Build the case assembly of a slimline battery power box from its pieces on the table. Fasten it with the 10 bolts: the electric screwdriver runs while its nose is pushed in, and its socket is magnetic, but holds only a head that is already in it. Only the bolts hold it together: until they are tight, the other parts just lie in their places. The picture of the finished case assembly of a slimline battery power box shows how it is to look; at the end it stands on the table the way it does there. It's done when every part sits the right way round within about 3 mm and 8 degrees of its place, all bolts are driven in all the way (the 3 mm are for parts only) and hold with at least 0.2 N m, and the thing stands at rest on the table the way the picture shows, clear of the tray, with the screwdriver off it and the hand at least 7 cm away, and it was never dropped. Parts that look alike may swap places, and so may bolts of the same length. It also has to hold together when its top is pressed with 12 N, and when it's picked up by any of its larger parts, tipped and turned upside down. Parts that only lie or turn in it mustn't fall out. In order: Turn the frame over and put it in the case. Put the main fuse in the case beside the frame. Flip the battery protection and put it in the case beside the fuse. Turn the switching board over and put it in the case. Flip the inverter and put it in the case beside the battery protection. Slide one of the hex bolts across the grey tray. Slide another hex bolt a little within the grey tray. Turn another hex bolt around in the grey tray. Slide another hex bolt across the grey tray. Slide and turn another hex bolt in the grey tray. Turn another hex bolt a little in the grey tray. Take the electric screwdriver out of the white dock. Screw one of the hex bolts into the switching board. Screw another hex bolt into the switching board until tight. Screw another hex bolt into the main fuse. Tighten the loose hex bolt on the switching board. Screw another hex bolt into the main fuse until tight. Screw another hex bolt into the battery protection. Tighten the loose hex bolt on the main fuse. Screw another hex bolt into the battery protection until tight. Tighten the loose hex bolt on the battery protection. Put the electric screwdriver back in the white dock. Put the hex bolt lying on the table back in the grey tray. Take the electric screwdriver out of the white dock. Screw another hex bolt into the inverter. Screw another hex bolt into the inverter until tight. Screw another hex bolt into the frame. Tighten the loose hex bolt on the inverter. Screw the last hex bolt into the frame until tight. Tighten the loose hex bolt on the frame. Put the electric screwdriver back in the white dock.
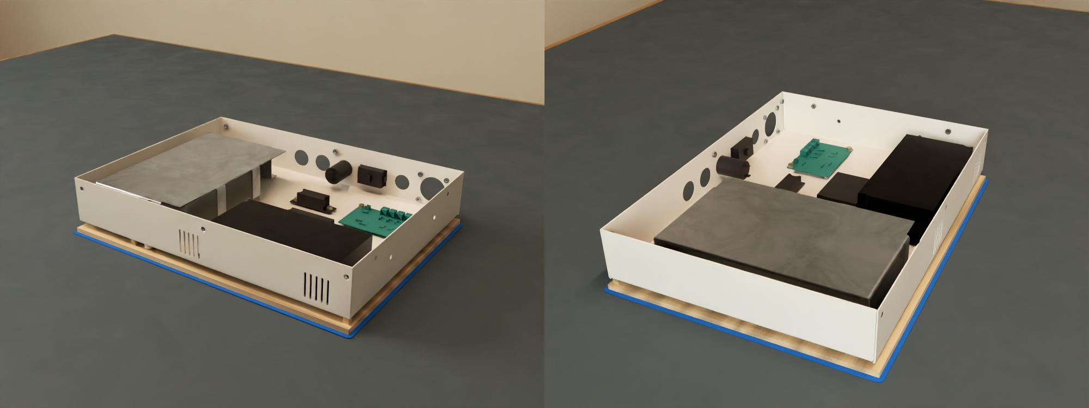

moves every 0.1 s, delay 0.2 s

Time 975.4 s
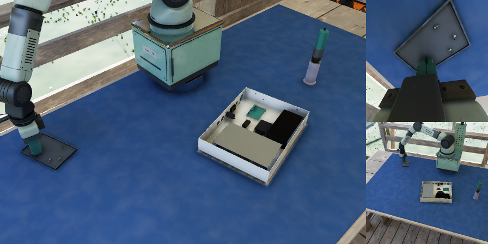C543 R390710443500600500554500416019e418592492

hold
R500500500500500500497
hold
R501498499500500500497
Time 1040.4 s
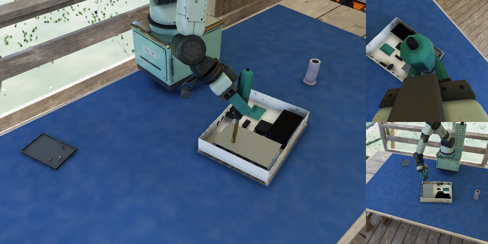C543 R540662434564576489515473405038e511546479

R446505490490502505500
R445505493490502505500
R446505496490502505500
R446505500490503505500
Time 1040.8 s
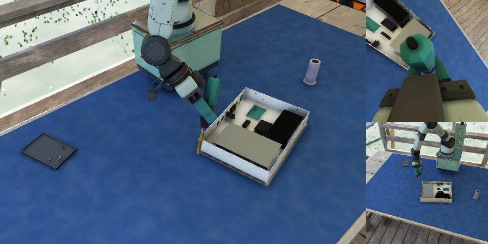C543 R517664429558578475515460410038e502546477

R444505503490503505500
R445504506490502505500
R447505508491502505500
R447506510491503505500
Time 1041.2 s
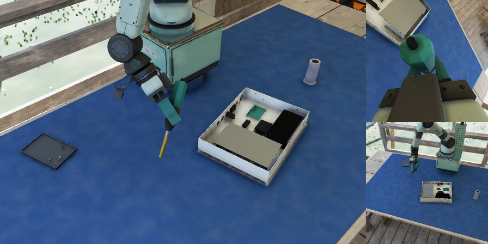C543 R494667430551577462515448416038e491548475

R447507513491503505500
R447506516491502505500
R446506518491502506500
R448506520491502506500
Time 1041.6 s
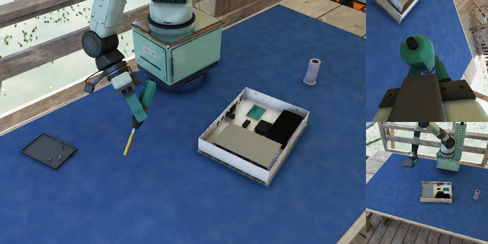C543 R471670436544574450517438423038e478552473

R448507522491503505500e465517497
R451509525492502505500
R454510527492502506500
R457516527491503506500
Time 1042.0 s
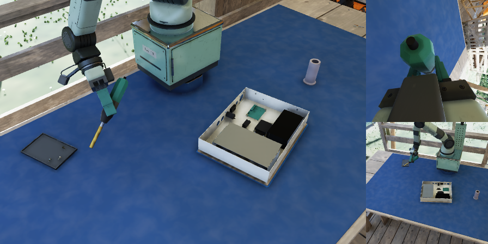C543 R449673445536570439520430431038e463559472

R461523525491503506500
R471533520492502505500
R480540514493502505500
R489539508494502504500
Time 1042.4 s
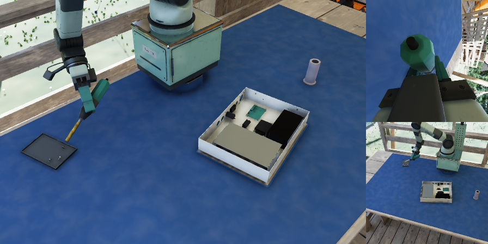C543 R433683455528564429524424440038e444572473

R494535506495502503500
R497527504497501502500
R498518502
R500509501
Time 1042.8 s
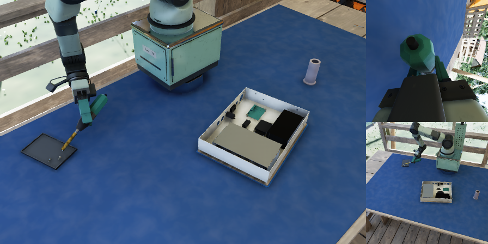C543 R429698458523560424527420446038e434589473

R500503500500500500500
hold
hold
hold
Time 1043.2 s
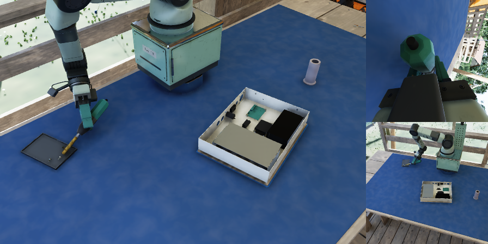C543 R429701458523560424527421446038e433592473

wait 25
R499501498
R498503496
R497503496
R497501497
R494500494
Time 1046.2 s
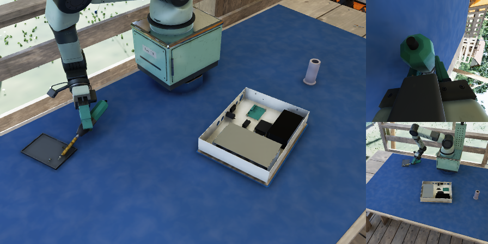C543 R429702457523560423527420446038e433593472

R491501489
R490500487
R491500487
R493500490
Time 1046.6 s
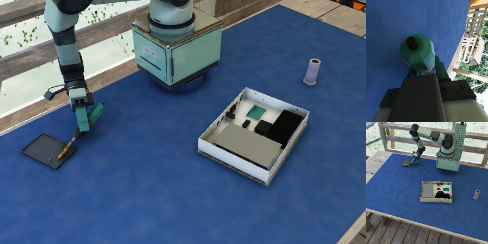C543 R426702453523560423528420446038e433593472

R496500495
R498500498
hold
R501499502
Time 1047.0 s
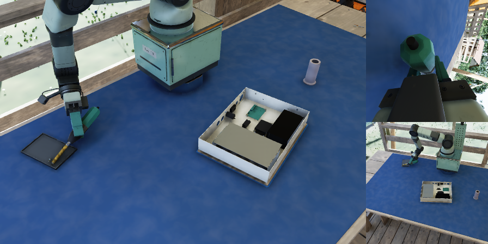C543 R423702450523560423527420446038e434593471

R503498504
R504496506
R505494508
R504495506
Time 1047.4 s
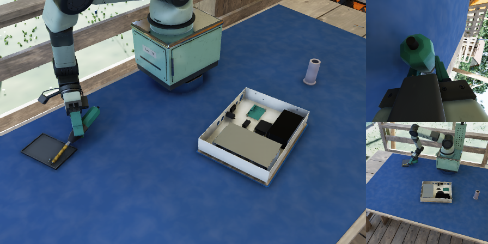C543 R424701451523560423527421446038e434592472

hold
hold
hold
hold
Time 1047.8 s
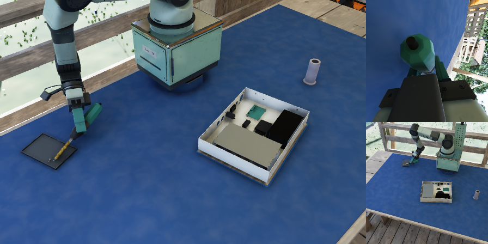C543 R425700453523560424527421446038e434591472

hold
hold
hold
hold
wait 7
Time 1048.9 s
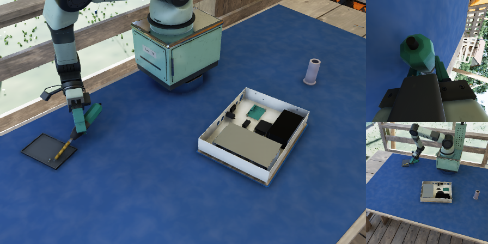C543 R425700452523560424527421446038e434591472

hold
hold
hold
hold
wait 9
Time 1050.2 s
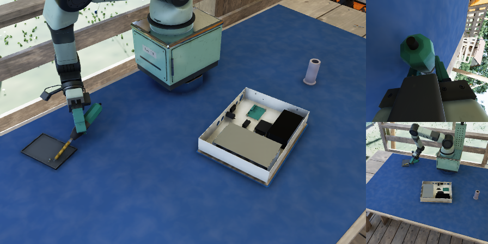C543 R425700452523560424527421446038e434591472

hold
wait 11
R501494500
R504484498501501499500
R507471494503502498500
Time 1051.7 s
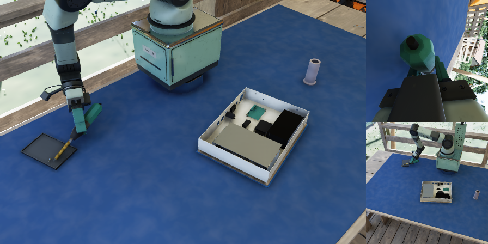C543 R425699452523560424527421446038e434590472

R509460490505503497500
R516457485505504496500
R526461480505505495500
R536471476506505494500
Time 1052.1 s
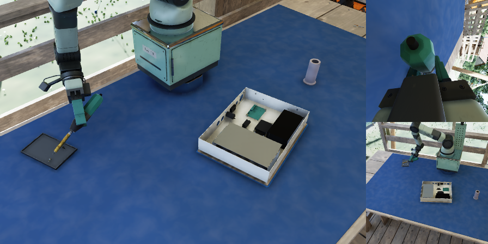C543 R430685448522564426521423440038e445573472

R542481473506505494500
R545489471506505495500
R546493471505504495500
R548493470505504494500
